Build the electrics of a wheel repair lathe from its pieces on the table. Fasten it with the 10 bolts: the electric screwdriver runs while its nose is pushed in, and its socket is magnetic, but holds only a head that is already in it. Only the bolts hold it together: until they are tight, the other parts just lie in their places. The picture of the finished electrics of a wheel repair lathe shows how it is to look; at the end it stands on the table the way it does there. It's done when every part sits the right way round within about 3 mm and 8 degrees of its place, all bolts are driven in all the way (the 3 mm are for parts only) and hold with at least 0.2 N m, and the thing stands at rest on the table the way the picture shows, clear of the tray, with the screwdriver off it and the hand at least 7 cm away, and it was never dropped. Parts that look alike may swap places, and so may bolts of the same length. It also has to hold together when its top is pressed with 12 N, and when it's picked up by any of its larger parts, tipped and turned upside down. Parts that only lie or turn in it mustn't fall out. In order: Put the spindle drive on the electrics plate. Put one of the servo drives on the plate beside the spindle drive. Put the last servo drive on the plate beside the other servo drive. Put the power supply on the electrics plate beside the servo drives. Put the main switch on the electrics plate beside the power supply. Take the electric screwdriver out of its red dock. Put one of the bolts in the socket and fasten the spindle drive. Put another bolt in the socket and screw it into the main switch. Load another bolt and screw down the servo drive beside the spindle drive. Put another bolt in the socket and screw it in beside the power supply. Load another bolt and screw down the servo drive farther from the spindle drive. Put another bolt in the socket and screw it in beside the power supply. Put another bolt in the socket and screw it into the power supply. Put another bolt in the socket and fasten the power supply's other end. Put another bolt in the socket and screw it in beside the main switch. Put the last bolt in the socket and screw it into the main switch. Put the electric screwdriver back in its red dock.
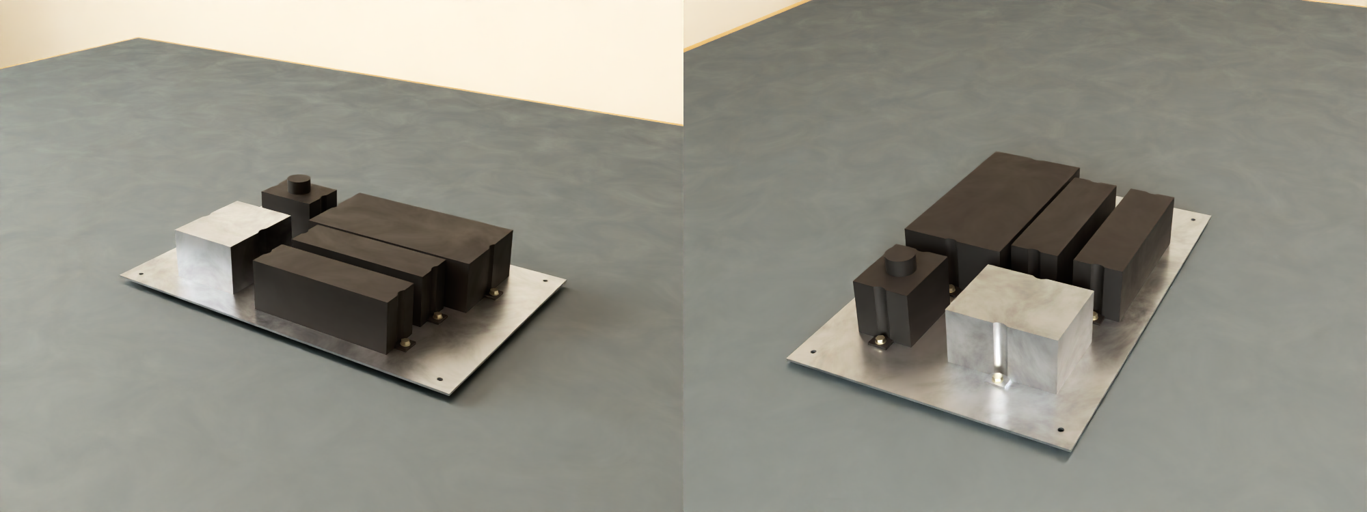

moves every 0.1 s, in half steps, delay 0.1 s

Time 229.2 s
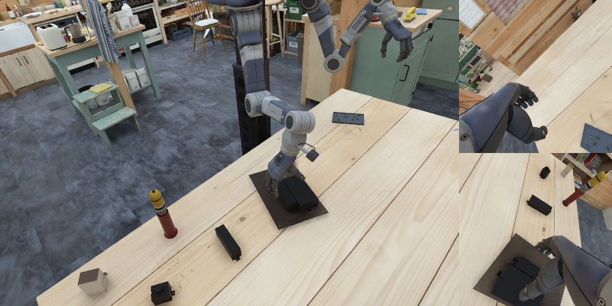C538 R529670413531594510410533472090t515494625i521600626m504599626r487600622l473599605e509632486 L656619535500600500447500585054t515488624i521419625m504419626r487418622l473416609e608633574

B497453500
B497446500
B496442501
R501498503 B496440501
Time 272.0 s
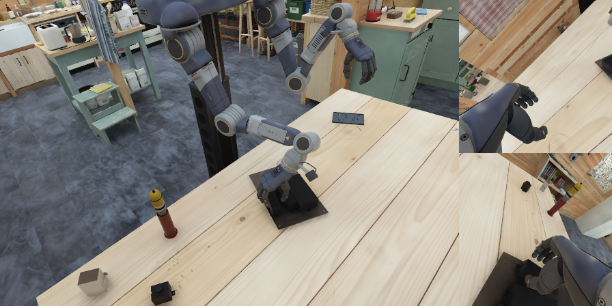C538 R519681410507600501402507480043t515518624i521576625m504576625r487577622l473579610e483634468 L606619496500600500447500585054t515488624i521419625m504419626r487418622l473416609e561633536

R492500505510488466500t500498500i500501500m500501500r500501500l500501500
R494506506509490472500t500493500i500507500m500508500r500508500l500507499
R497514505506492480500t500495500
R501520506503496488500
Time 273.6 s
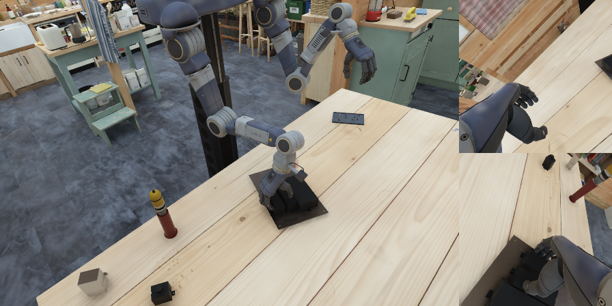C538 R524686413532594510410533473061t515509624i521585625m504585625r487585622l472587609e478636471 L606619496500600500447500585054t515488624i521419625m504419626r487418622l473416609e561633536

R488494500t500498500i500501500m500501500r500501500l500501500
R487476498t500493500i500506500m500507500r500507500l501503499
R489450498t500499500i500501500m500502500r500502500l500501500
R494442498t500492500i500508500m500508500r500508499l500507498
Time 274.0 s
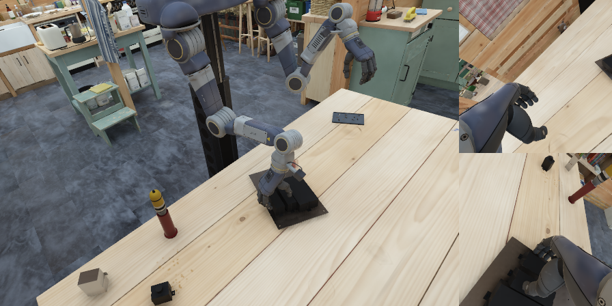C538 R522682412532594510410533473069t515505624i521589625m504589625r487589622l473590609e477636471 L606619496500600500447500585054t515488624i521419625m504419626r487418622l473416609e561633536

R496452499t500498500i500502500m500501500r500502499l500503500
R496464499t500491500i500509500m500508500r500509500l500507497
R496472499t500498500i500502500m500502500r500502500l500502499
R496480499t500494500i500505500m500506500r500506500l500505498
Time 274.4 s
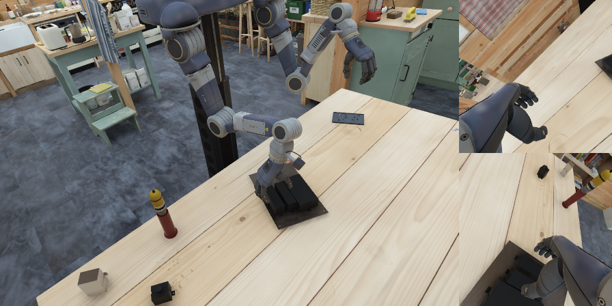C538 R521673412532594510410533473081t515499625i521596626m504595626r487596622l473596607e479636470 L606619496500600500447500585054t515488624i521419625m504419626r487418622l473416609e561633536

R497486501t500498500i500502500m500503500r500502500l500502499
R497492501t500496500i500503500m500504500r500504500l500503499
hold
R498496499r500501500
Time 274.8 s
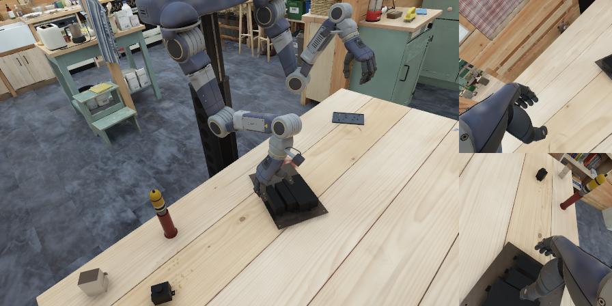C538 R521670412532594510410533473089t515495624i521599626m504599626r487599622l472600605e479636470 L606619496500600500447500585054t515488624i521419625m504419626r487418622l473416609e561633536

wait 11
R499500502
hold
hold
hold
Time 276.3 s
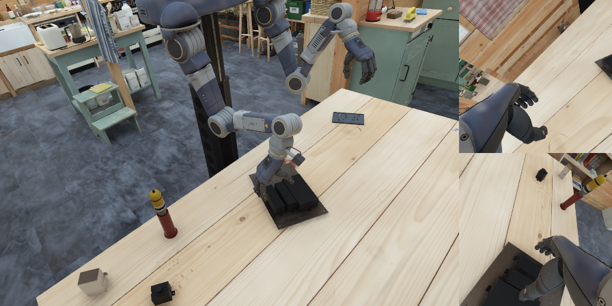C538 R521670412532594510410533473091t515494624i521599626m504599626r487600622l473599605e479636470 L606619496500600500447500585054t515488624i521419625m504419626r487418622l473416609e561633536

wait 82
B499496500
B498490500
B497483500
B496477500
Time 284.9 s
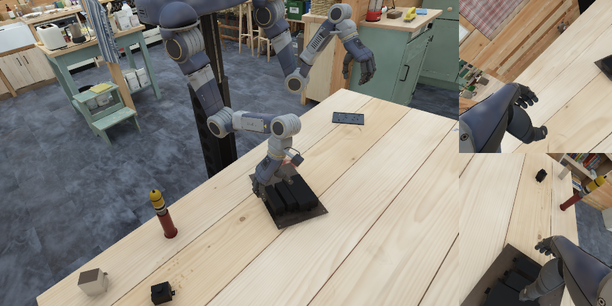C538 R518670410531594510410533473090t515494624i521599626m504599626r487600622l473599605e476636467 L603619495500600500447500585054t515488624i521419625m504419626r487418622l473416609e557633534

B495471500
B494465500
B493460499
B493455499
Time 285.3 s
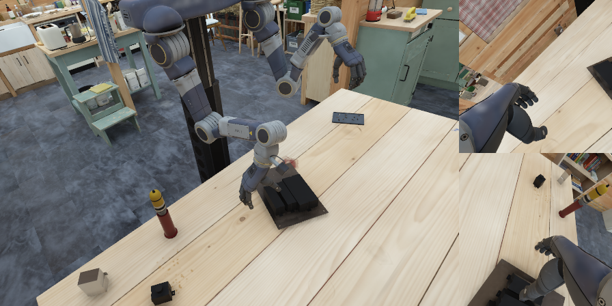C538 R505670402532594510410533473090t515494624i521599626m504599626r487600622l473599605e463636459 L590619486500600500447500585054t515488624i521419625m504419626r487418622l473416609e545633526

B492450500
B491446500
B490442500
B489439500
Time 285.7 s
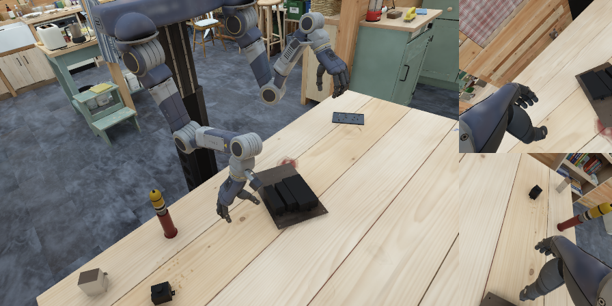C538 R485670389532594510410533473090t515494624i521599626m504599626r487600622l473599605e443636446 L570619473500600500447500585054t515488624i521419625m504419626r487418622l473416609e525633513

B489436499
B489433499
B488431500
B488429500
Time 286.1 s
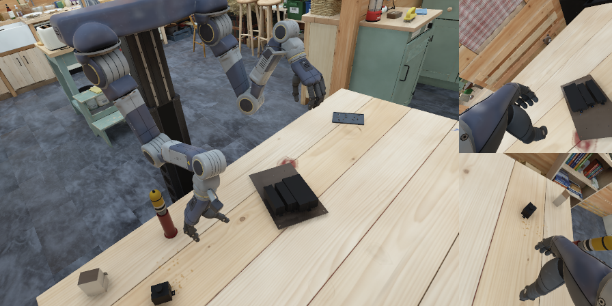C538 R460670373532594510410533473090t515494624i521599626m504599626r487600622l473599605e418636431 L545619457500600500447500585054t515488624i521419625m504419626r487418622l473416609e500633497

B488429499
B488429499
B487429500
B488429500
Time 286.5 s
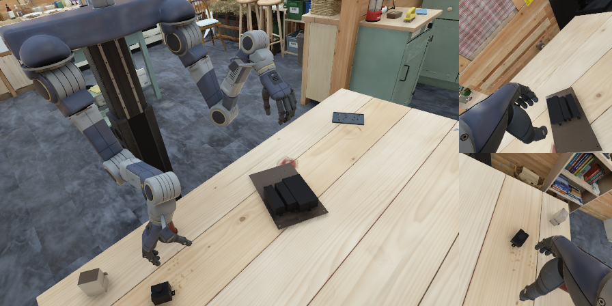C538 R432670355532594510410533473090t515494624i521599626m504599626r487600622l473599605e391636413 L517619440500600500447500585054t515488624i521419625m504419626r487418622l473416609e473633480

B488431500
B489434499
B489436499
B490439500
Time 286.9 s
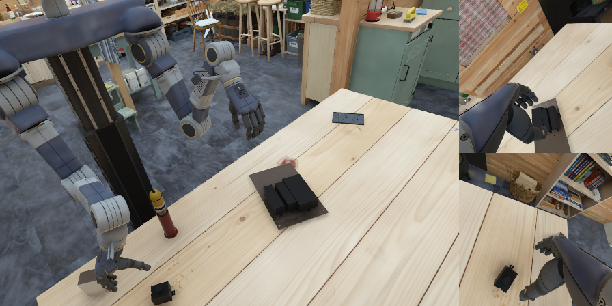C538 R407670339532594510409533474090t515494624i521599626m504599626r487600622l473599605e365636397 L492619423500600500447500585054t515488624i521419625m504419626r487418622l473416609e447633463

B490442500
B491446500
B491451500
B492456500
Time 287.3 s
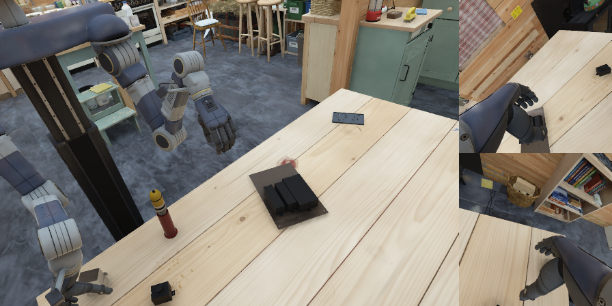C538 R386670326532594510410533474090t515494624i521599626m504599626r487600622l473599605e345636384 L471619410500600500447500585054t515488624i521419625m504419626r487418622l473416609e427633450

B493461499
B495466499
B495472500
R501498503 B496478500
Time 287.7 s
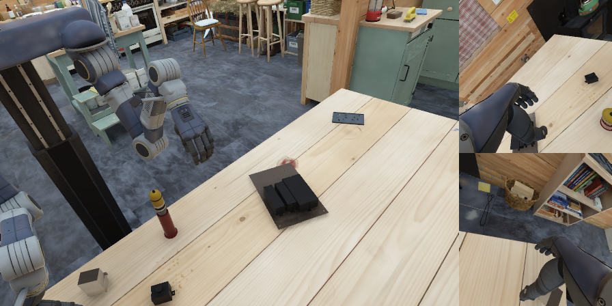C538 R373670318532594510410533474090t515494624i521599626m504599626r487600622l473599605e332636376 L458619402500600500447500585054t515488624i521419625m504419626r487418622l473416609e414633442

B497484500
B499491500
hold
hold
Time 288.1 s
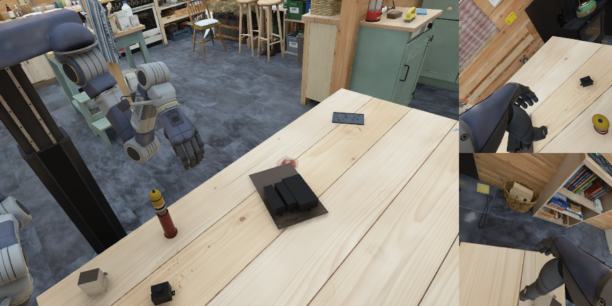C538 R369670315532594510410534474090t515494624i521599626m504599626r487600622l473599605e328636374 L454619399500600500447500585054t515488624i521419625m504419626r487418622l473416609e410633440

hold
hold
hold
hold
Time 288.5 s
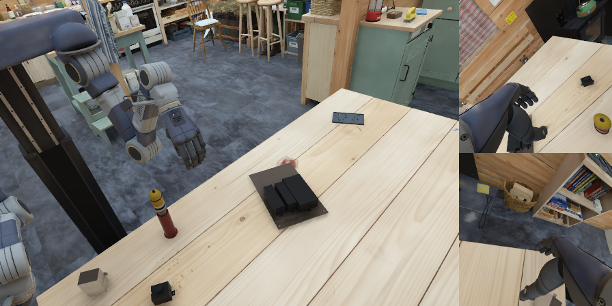C538 R369670316532594510409533474090t515494624i521599626m504599626r487600622l473599605e328636374 L455619400500600500447500585054t515488624i521419625m504419626r487418622l473416609e410633440

hold
hold
hold
hold
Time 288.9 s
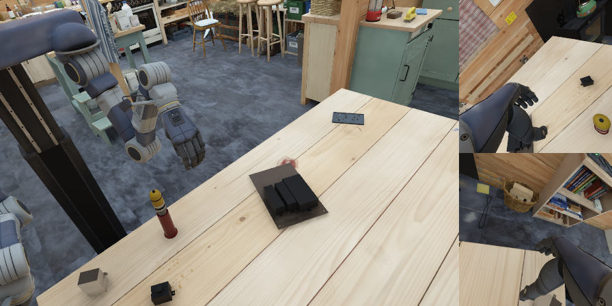C538 R369670316532594510409533474090t515494624i521599626m504599626r487600622l473599605e328636374 L455619400500600500447500585054t515488624i521419625m504419626r487418622l473416609e410633440

hold
hold
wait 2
R498500503498494499500
R500500507498484499500
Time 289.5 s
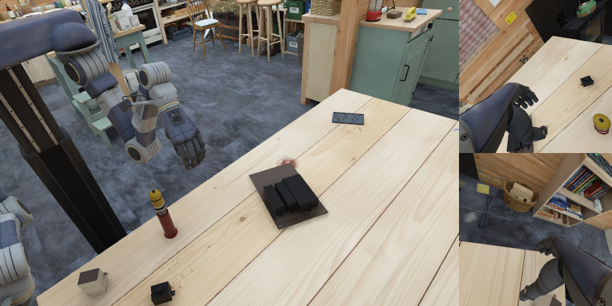C538 R369670316532594510410533472090t515494624i521599626m504599626r487600622l473599605e327636374 L455619400500600500447500585054t515488624i521419625m504419626r487418622l473416609e410633440

R502498511496474499500
R503500514494468498500
R502500516494464498500t500502501i500499500
R501500517494462498500t501507502i500497501m500498500
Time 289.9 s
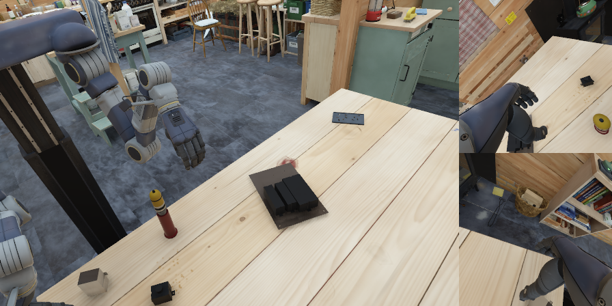C538 R370670318530594514419533451090t515494625i521599626m504599626r487600622l473599605e323638377 L455619400500600500447500585054t515488624i521419625m504419626r487418622l473416609e410633440

R502500516494462498500t501510502i500495501
R502502516494462498500t501512501i500494501m500497500
R502502516494462498500t500509501
R501500517494464498500t500507500i500497500m500498500
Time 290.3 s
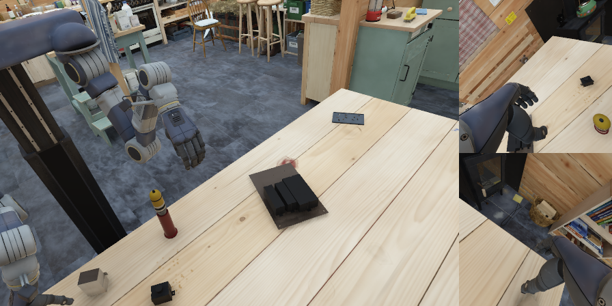C538 R370670321527595517435531431074t516506627i521593627m504597626r487600622l473599605e318639380 L455619400500600500447500585054t515488624i521419625m504419626r487418622l473416609e410633440

R501500517492464497500t499488498i500506499m500502500
R502500516492462497500
R503502514494462498500t500488498i500506499
R503502514494462498500
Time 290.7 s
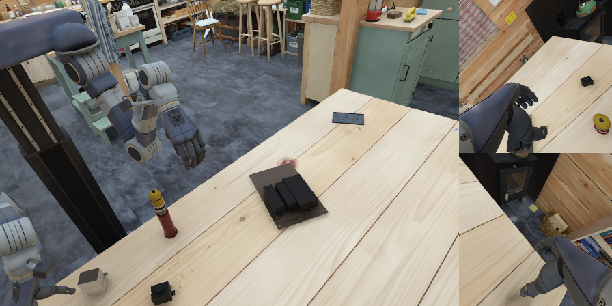C538 R371671325523595519458527414086t515497625i521598626m504598626r487600622l473599605e312640383 L455619400500600500447500585054t515488624i521419625m504419626r487418622l473416609e410633440

R502502516495464497500t501500500r500499500l499500500
R502502516495464497500t500500499
R502500516494462498500l500501500
R502500516494462498500t500499500
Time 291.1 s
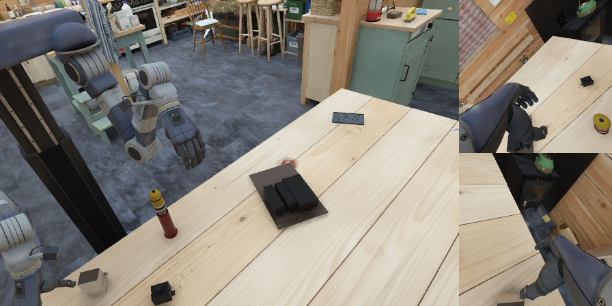C538 R372671328518596521488524404088t515496624i521599626m504598626r487599622l472598606e305641388 L455619400500600500447500585054t515488624i521419625m504419626r487418622l473416609e410633440

R502500516492464497500
R501502517492464497500
R501502517494462498500t500501500i500499500
R503500517494462498500
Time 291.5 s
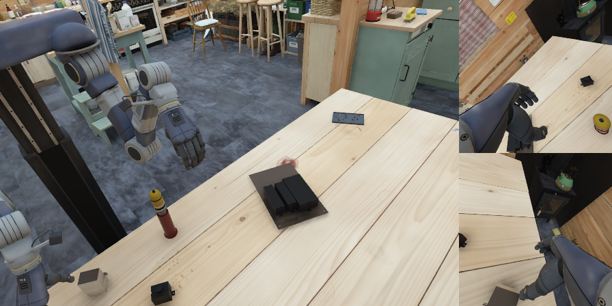C538 R372672332513597521516519403088t515495625i521599626m504598626r487599622l472599605e300640391 L455619400500600500447500585054t515488624i521419625m504419626r487418622l473416609e410633440

R503498517494462498500
R502500518494462498500
R501500517495464497500
R502500516495464497500
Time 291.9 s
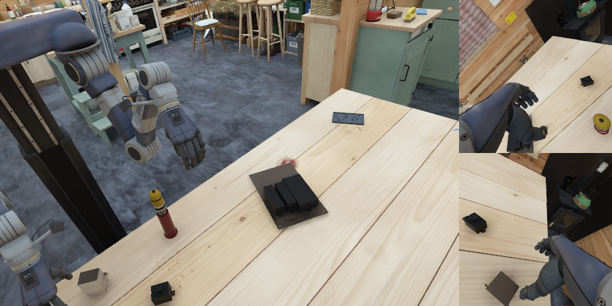C538 R373672335508598520544514411087t515496624i521598626m504598626r487599622l472599605e296640394 L455619400500600500447500585054t515488624i521419625m504419626r487418622l473416609e410633440

R501502517494464498500
R501502517492462497500
R502500518494462498500
R502500518494462498500
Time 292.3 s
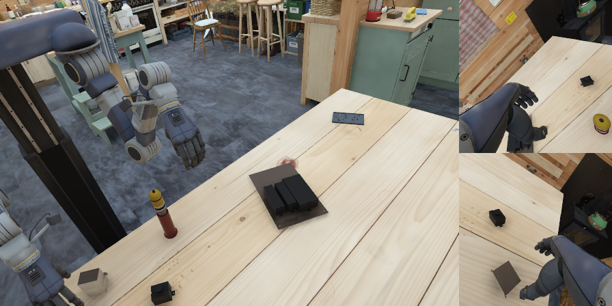C538 R374672339504599517567510427087t515496624i521598626m504598626r487599622l472599605e294639395 L455619400500600500447500585054t515488624i521419625m504419626r487418622l473416609e410633440

R502502518494462498500
R501502517494464498500
R500502519494464498500
R500500519494462498500
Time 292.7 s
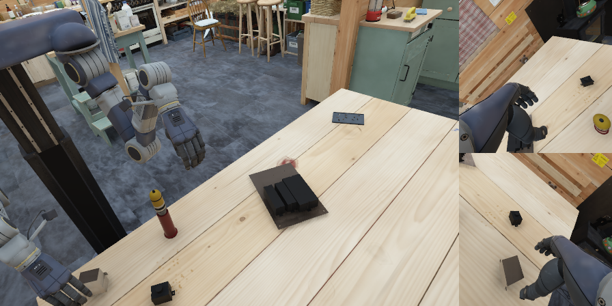C538 R375673342501599513585506448087t515496624i521598626m504598626r487599622l472599605e293639396 L455619400500600500447500585054t515488624i521419625m504419626r487418622l473416609e410633440

R500500519494462498500
R502500518494462498500
R502502518494462498500
R501500517495462497500
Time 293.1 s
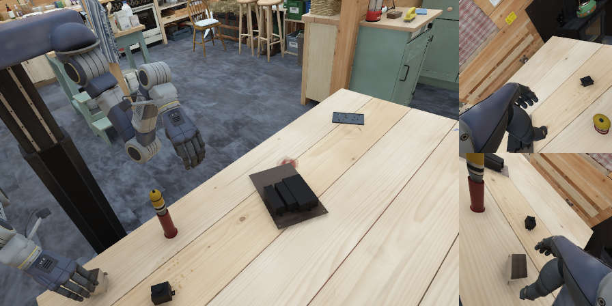C538 R375673346499600508597503475087t515496624i521598626m504598626r487599622l472599605e294639396 L455619400500600500447500585054t515488624i521419625m504419626r487418622l473416609e410633440

R501500517495462497500
R500500519494464498500
R501500517494466498500
R502500516494470498500
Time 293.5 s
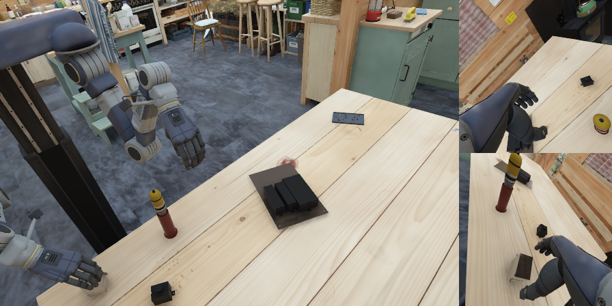C538 R376673349500600503600500503087t515496624i521598626m504598626r487599622l472599605e295640395 L455619400500600500447500585054t515488624i521419625m504419626r487418622l473416609e410633440

R500500512496476499500
R499500509498484499500
R498500506498488499500
R499500504498492499500
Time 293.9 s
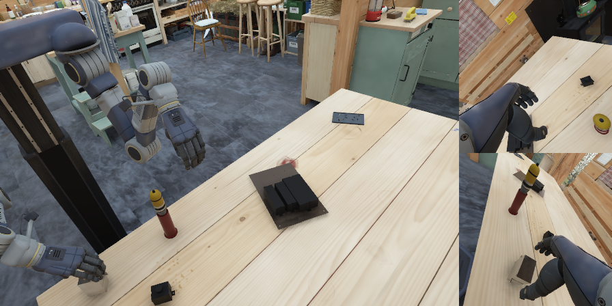C538 R376673351500600501599500517087t515496624i521598626m504598626r487599622l472599605e296640394 L455619400500600500447500585054t515488624i521419625m504419626r487418622l473416609e410633440

R498500503500496500500
R498500503500496500500
hold
hold
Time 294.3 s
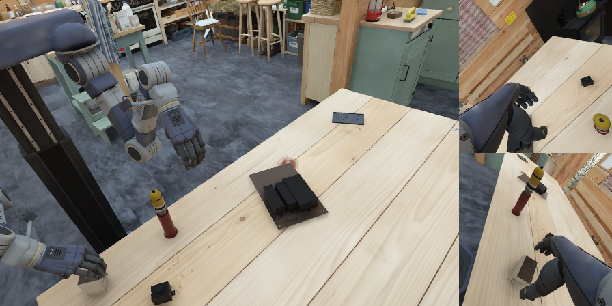C538 R376674352500600501598500520087t515496624i521598626m504598626r487599622l472599605e297640394 L455619400500600500447500585054t515488624i521419625m504419626r487418622l473416609e410633440

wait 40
R498502499
R497522498
R497546498
R497552498
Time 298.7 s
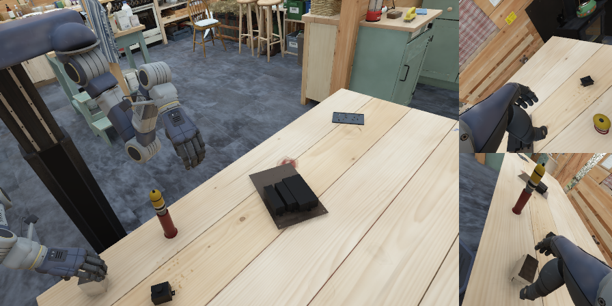C538 R376679351500600501598500520087t515496624i521598626m504598626r487599622l472599605e296640395 L455619400500600500447500585054t515488624i521419625m504419626r487418622l473416609e410633440

R498544499499500502500
R500536500
R502530501
R501518503
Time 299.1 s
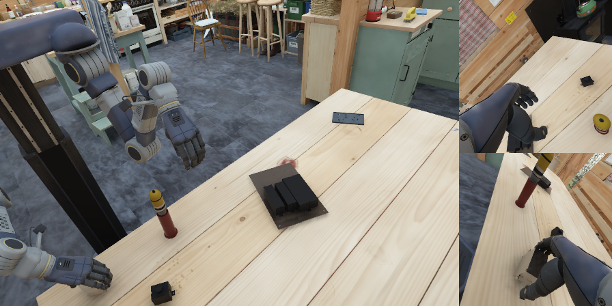C538 R376687351499600500598501520087t515496624i521598626m504598626r487599622l472599605e296640395 L455619400500600500447500585054t515488624i521419625m504419626r487418622l473416609e410633440

hold
hold
Rt500503500i500497500m500497500r500497500
Rt500511500i500489500m500489500r500489500l500493503
Rt500512500i500489500m500489500r500488500
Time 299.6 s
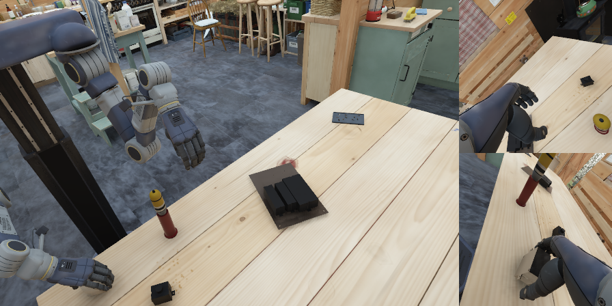C538 R376688351499600500598501520086t515496625i521597626m504598626r487598622l472599605e295640395 L455619400500600500447500585054t515488624i521419625m504419626r487418622l473416609e410633440

Rt500511500i500490500m500488500r500488500l500493503
Rt500511500i500489500m500488500r500488500l500490502
Rt500510500i500489500m500488500r500488500l500485501
Rt500510500i500489500m500488500r500488500l500487500
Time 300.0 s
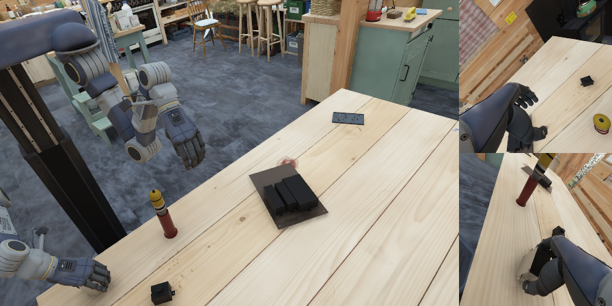C538 R376688351499600500598501520053t515513625i521581626m504581626r487580622l472586609e295640395 L455619400500600500447500585054t515488624i521419625m504419626r487418622l473416609e410633440

Rt500503499i500497499m500498499r500496500
Rt501520496i499490498m501495498
Rt503537490i499482496m501491497
Rt504542487i499477495m501488497
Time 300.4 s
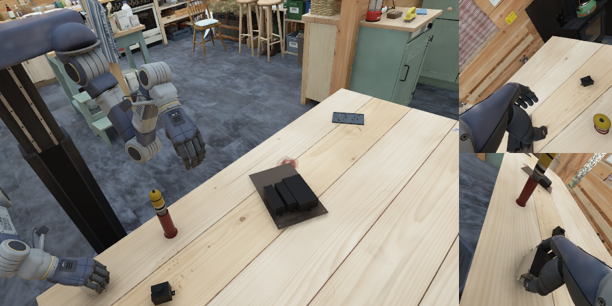C538 R376688351499600500598501520049t515515624i521578625m504579625r487574622l472577609e295640395 L455619400500600500447500585054t515488624i521419625m504419626r487418622l473416609e410633440

Rt504542486i499474494m500484496r500499500l500499500
Ri499473494r500496500l500496500
hold
hold
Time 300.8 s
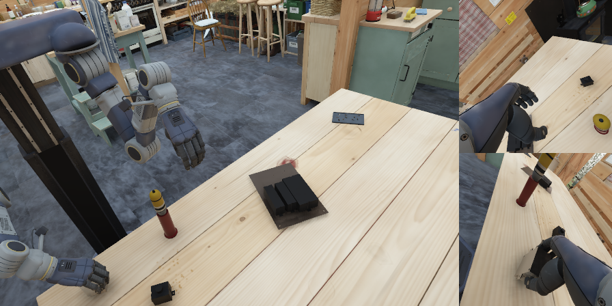C538 R376688351499600500598500520047t515517624i520578625m504579625r487572622l472574609e295640395 L455619400500600500447500585054t515488624i521419625m504419626r487418622l473416609e410633440

Rt504542485
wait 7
Ri500473493
hold
hold
hold
hold
hold
hold
R500498500500500500500
hold
hold
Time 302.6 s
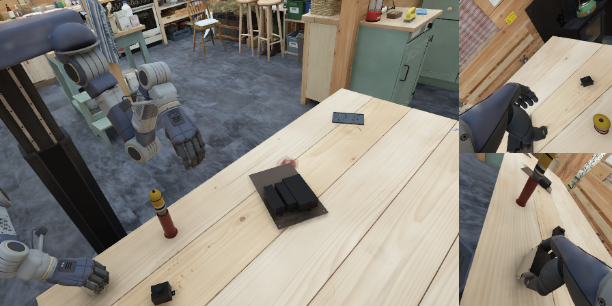C538 R376688351500600501598500520047t515517624i521578625m504579625r487570622l472573609e295640395 L455619400500600500447500585054t515488624i521419625m504419626r487418622l473416609e410633440

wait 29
Rt503541486
hold
R499494502 L497502498t500504500i500496500m500496500r501496500l500496500
R499476502 L487514480503498509500t500505500i500495500m500495500r501495500l500498501
R501456503m501483496 L474526459508498517500t500503500i500497500m500496500r500497500l500497500
R510438499498500499500 L463534443511498524500t500509500i500491500m500490500r500491500l500492498
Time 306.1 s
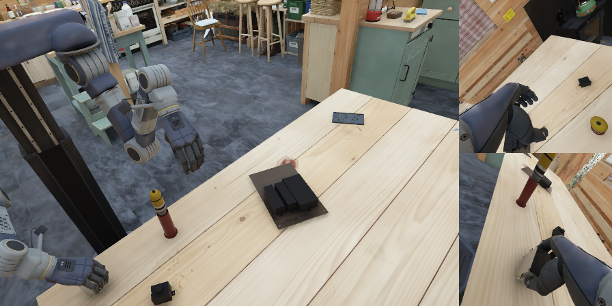C538 R376686351499600501598501520047t515517624i521578625m504579626r487570622l472573609e295640395 L453621396495600502447496584061t515492624i521415625m504415626r488414622l473413610e410633439

R518428502496496499500 L457538434511496527500t500503500i500496500m500496500r500497500l500496499
R524440504487488498500 L456542428512496529500t500510500i500490500m500490500r500490499l499491497
R526462505477480499500 L459544428512496529500t500504500i500497500m500497500r500497499l500497499
R526474505472478499500 L459546428512496529500t500511500i500489500m500489500r500489500l499491496
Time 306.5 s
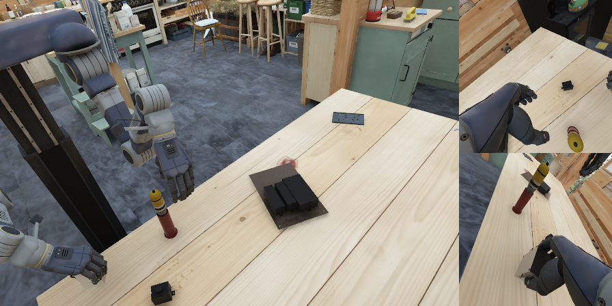C538 R381675351500600491596503528047t515517624i521578626m504579626r487570622l472573609e298640392 L442631380472595512448474581080t515501624i521406626m504405626r487405622l472404607e408632432

R528474504471476497500 L458548429512496529500t500512499i500489499m500488500r500491500l500491496
R530476505471476497500 L457548431512496529500i500491498
R532478506473476497500m500483495 L457546431510494528500r500494500
R534478506473476497500 L455546430510494528500
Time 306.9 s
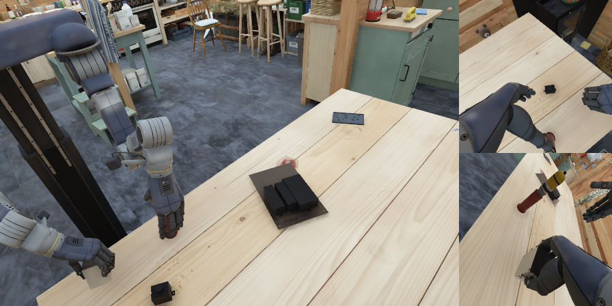C538 R388671351505595470590509544047t516517624i521578626m504579626r487570622l472573609e300640390 L432642364451585520454455576096t515512623i521395624m504394626r487395622l473397603e407629425

R535480509471476497500 L456544433510496528500r500498500
R533482507471476497500 L463538440511496524500
R532480506472476499500 L471530450507496519500
R528480504472476499500 L476522463505496515500
